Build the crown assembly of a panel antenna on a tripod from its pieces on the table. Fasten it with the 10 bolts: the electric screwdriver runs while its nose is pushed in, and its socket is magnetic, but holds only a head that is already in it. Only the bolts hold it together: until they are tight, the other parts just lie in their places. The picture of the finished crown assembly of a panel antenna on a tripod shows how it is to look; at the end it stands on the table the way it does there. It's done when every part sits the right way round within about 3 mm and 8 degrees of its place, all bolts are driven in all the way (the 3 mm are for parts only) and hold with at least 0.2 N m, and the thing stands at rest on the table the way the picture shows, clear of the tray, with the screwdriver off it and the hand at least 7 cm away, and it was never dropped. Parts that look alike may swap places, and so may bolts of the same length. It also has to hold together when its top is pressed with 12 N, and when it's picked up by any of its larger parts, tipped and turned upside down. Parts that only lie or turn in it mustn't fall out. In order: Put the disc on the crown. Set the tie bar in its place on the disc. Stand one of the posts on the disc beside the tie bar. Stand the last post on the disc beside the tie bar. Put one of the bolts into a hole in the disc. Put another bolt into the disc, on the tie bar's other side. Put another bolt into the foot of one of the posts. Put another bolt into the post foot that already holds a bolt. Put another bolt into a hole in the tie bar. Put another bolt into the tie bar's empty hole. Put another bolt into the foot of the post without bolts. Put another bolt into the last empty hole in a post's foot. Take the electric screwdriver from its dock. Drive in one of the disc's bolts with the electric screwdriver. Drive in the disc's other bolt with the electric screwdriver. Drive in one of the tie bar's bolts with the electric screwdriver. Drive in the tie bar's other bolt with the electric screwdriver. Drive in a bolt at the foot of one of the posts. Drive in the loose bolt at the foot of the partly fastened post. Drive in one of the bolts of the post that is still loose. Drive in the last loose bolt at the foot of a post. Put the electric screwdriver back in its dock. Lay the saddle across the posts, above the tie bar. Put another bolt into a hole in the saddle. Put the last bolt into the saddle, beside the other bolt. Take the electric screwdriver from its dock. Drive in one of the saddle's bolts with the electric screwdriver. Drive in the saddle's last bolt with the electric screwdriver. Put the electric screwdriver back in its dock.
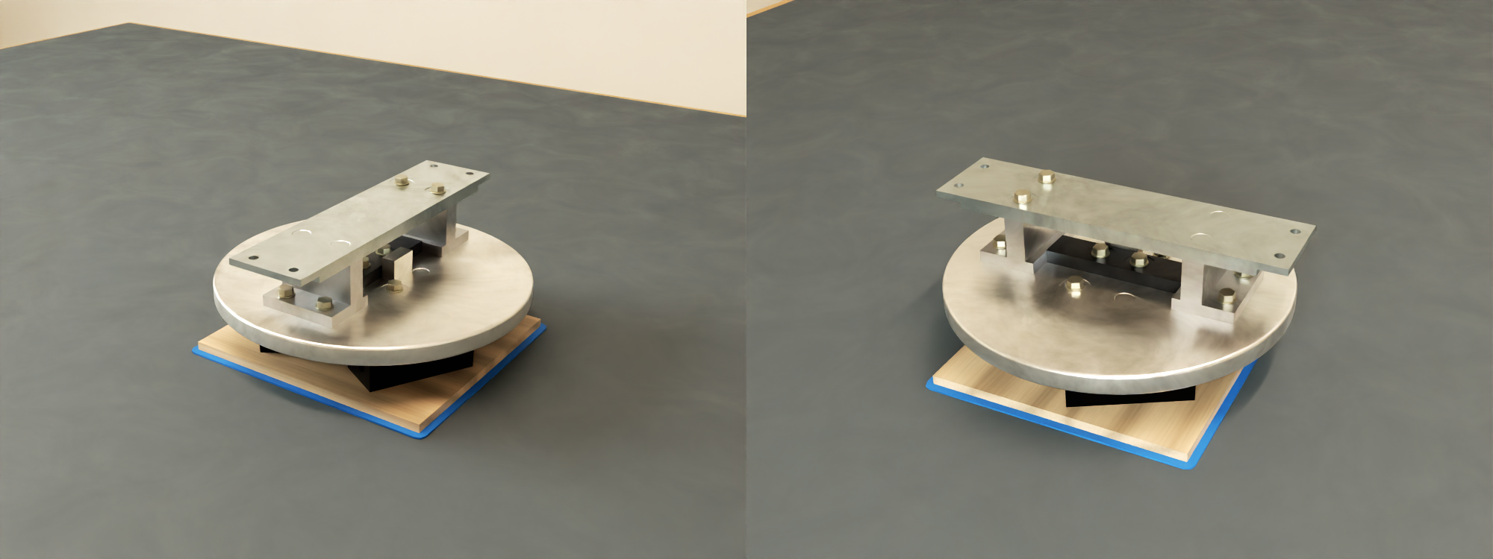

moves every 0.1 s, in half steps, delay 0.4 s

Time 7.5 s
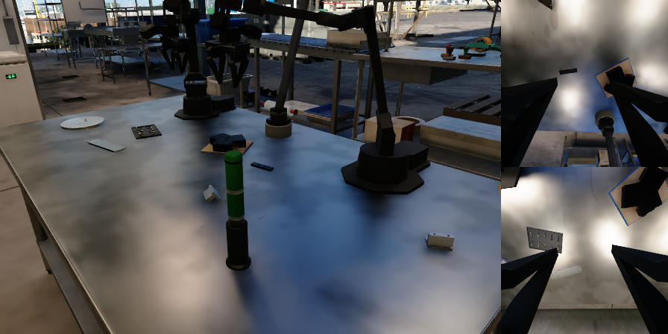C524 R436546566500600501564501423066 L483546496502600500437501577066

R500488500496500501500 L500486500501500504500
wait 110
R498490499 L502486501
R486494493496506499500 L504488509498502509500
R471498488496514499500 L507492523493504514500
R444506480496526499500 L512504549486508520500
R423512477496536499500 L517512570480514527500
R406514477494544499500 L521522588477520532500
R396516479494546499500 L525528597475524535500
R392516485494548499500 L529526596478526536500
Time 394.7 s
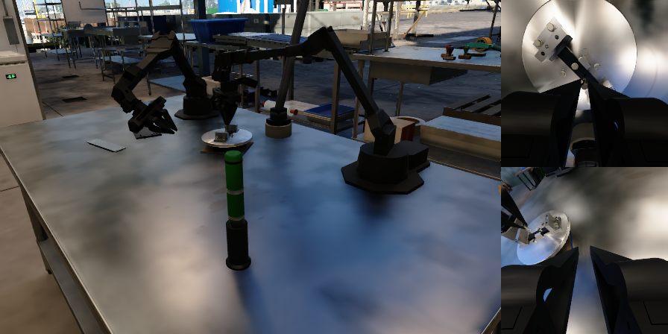C524 R436585522579557479456529415014 L478588545501600498456502590008

R438500560517524537500
R437500564515524538500
R436500569516522539500
R433498573514522540500
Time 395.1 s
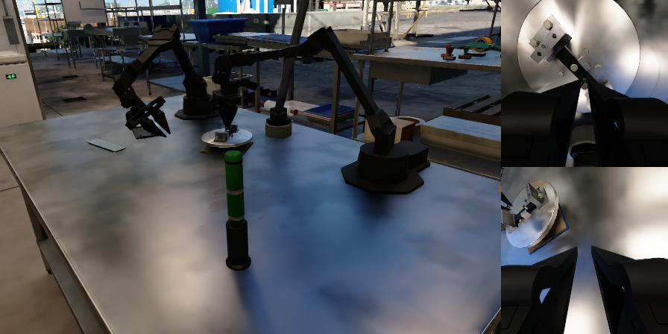C524 R428591531565573480441532426013 L478590545502600498455502589008

R432496576512522542500
R433494580510522543500
R432494584508522543500
R432492588508520543500
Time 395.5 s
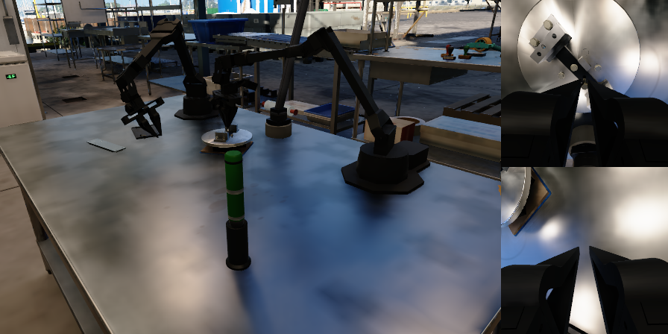C524 R418595542547587483426528439012 L478590545502600498455502589008

R429490591507520546500
R431486590504518544500
R435484589502516545500
R444484577499512539500
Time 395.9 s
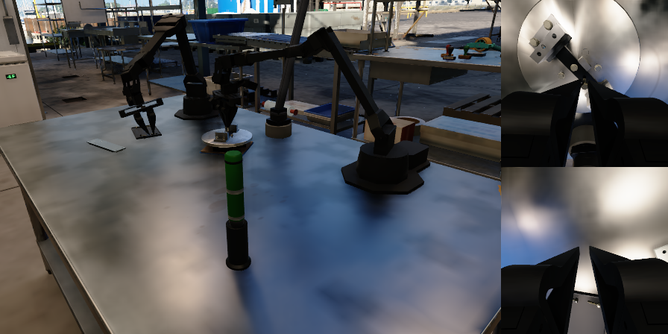C524 R408598556524596488414516451012 L478590545502600498455502589008

R457482560497508531500
R472482537
hold
R491484506496500507500
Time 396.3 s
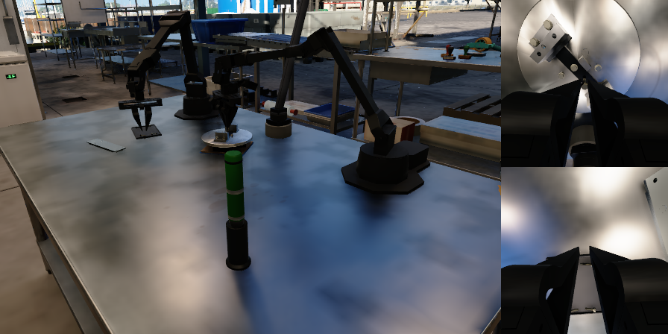C524 R398599571501600492408497461012 L478590545502600498455502589008

hold
hold
hold
hold
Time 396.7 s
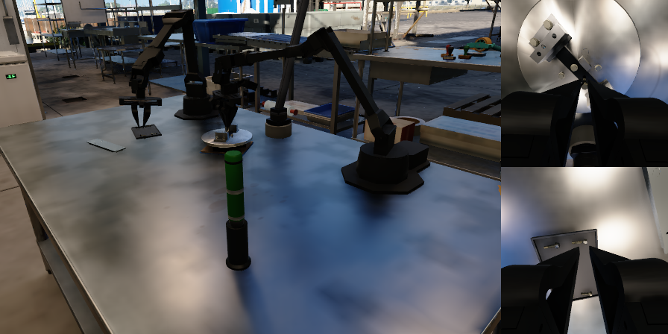C524 R394599578491599493408489463012 L478590545502600498455502589008

hold
hold
hold
hold
L499492502
hold
hold
hold
hold
hold
hold
hold
L499492502
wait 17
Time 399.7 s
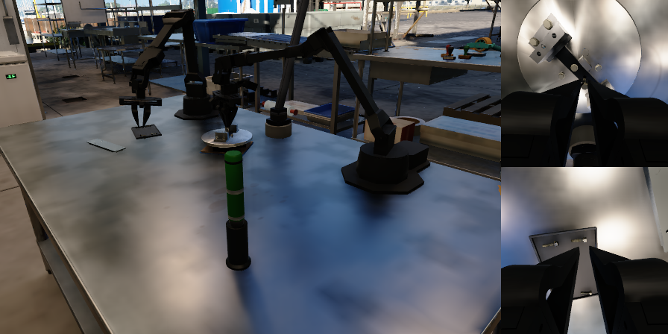C524 R394599578490599493408488463012 L478590545502600498455502589008

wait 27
R495490489495498503500 L497488503
R496502482497494503500 L492484502503500505500
R495516481497490503500
R496528482499490502500 L492488500
R495528487499494502500 L494490499501500504500
R494524493 L494494499500500502500
R497518497 L496496499
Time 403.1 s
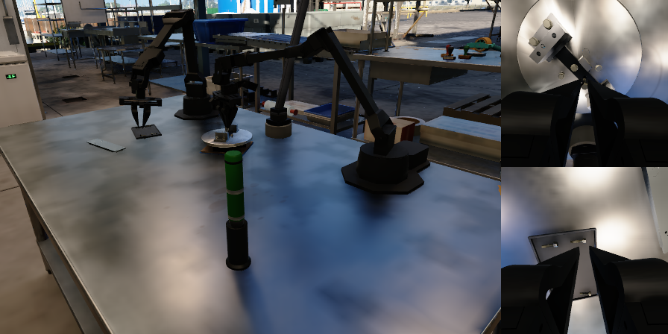C524 R394600578490599492408488462012 L478590545502600498455502589008

L496496499500500500500
L496494499
L496496499
R498500499
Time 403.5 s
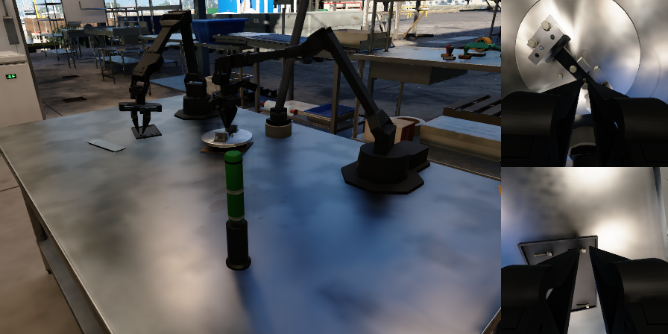C524 R393605576490599492410487459012 L478591545501600498455502589008

hold
hold
hold
hold
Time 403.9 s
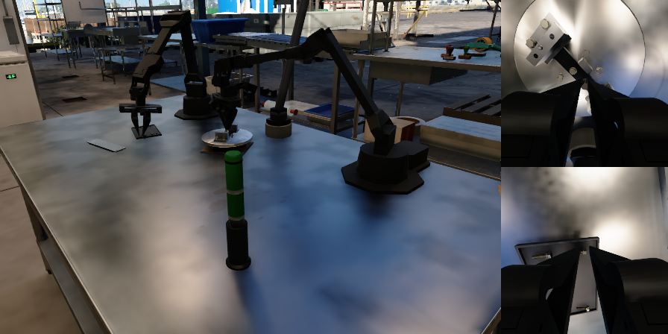C524 R393605576489599492410487459012 L478592545502600498455503589008

hold
hold
hold
hold
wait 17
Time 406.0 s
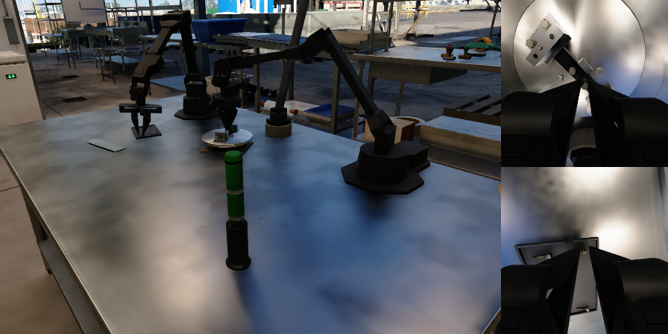C524 R393606576489599492410487459012 L478592545502600498455503589008

hold
hold
hold
hold
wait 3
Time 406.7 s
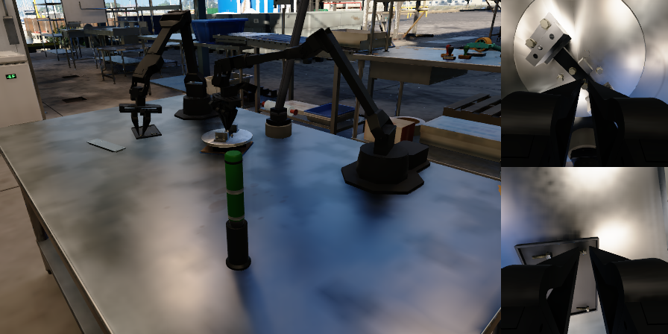C524 R393606576489599492410487459012 L478592545502600498455503589008

hold
R498498499500500500488
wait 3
R498500499
L494488501
L492486502503500505500
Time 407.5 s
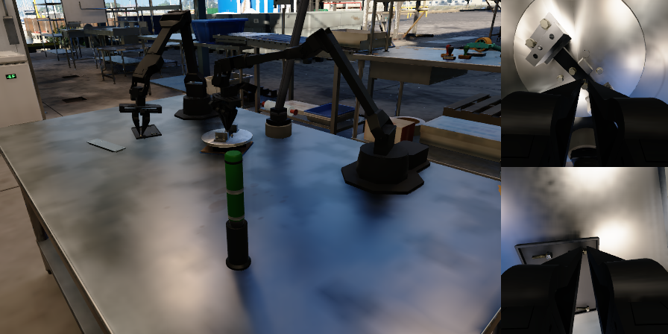C524 R393605576489599492410487459004 L478592545502600498455503589008

L492490502
L492494502501500504500
L496498501500500502500
L496502501500500500500
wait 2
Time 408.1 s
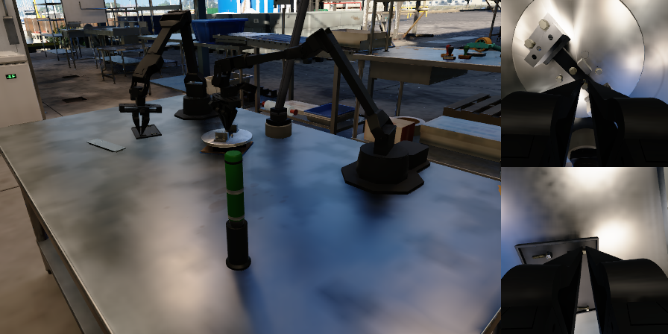C524 R393605576489599492410487459003 L478592545502600498455503589008

hold
hold
hold
hold
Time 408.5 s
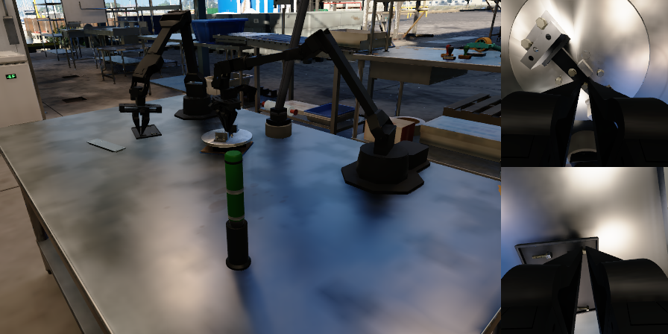C524 R393605576489599492410487459003 L478594545503600497455504589008

hold
hold
R494488499498500500500
R490472500497500503500
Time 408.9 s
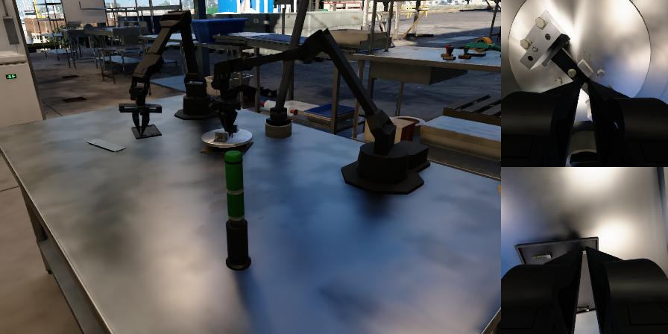C524 R393605576489599492410487459003 L478594545503600497455504589008

R489480505
R487492507497500503500
R489500505497500503500
hold
hold
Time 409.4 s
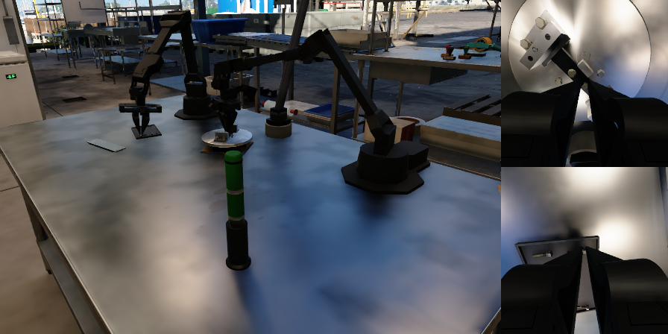C524 R393605577490599493410488459003 L478594545503600497455504589008

hold
hold
hold
hold
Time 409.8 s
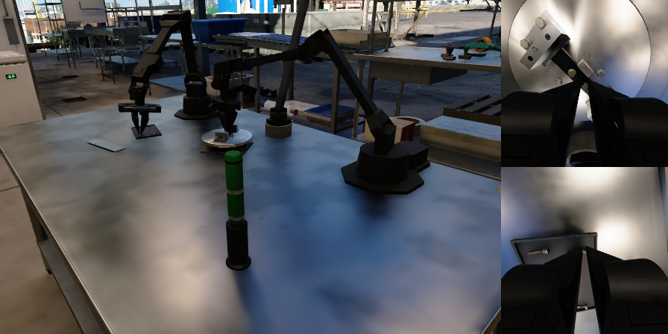C524 R392605577489599492410487459003 L478594545503600497455504589008

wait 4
R494496501498500500515
R494496501498500500509
R496496501
hold
R498496500
R499480494499498502500
R497460488495496503500
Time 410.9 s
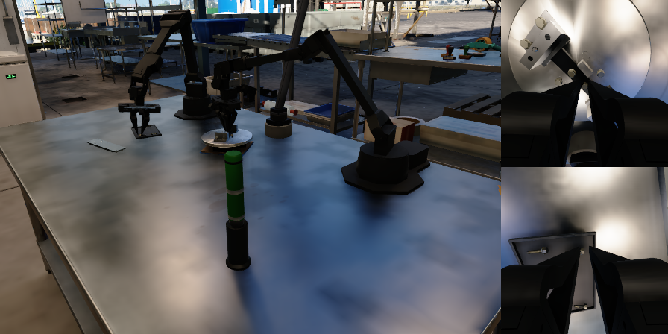C524 R391605577489599491410486459013 L478594545503600497455504589008

R499452486495484505500
R498452482495470505500
R496460484497458507500
R495470489499454506500
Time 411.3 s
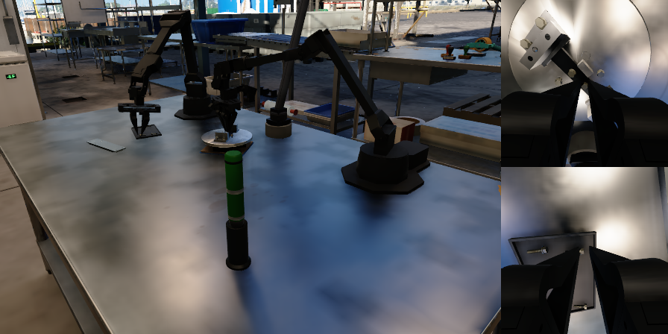C524 R391605578489599492410487459012 L478594545503600497455504589008

R495474489499454506500
R495476489499456506500
R495476489499456506500
R496476491499456506500
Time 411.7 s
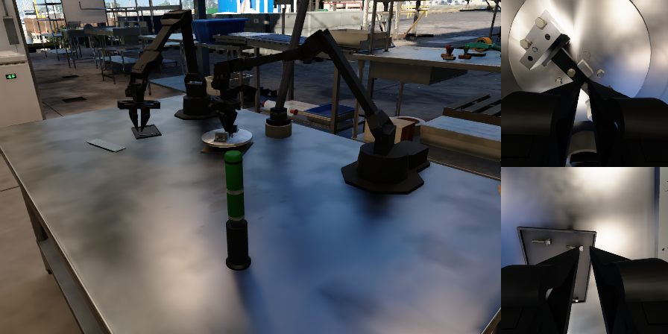C524 R392602577490599492419487443012 L478594545503600497455504589008

R496478491497454507500
R495476489497454505500
R495476489497454505500
R496478491499456506500
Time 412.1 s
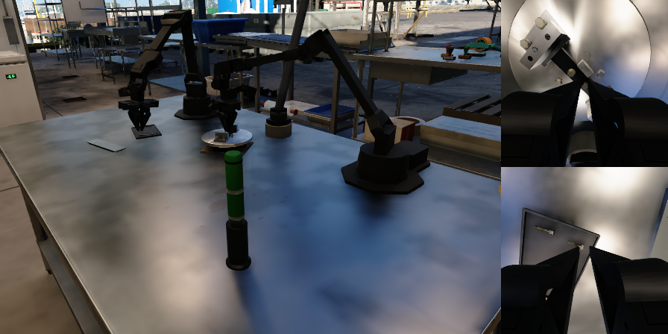C524 R392602577490599492437488423012 L478594545503600497455504589008

R494476491499456506500
R496476491499454506500
R496476491497452507500
R495478489497454507500
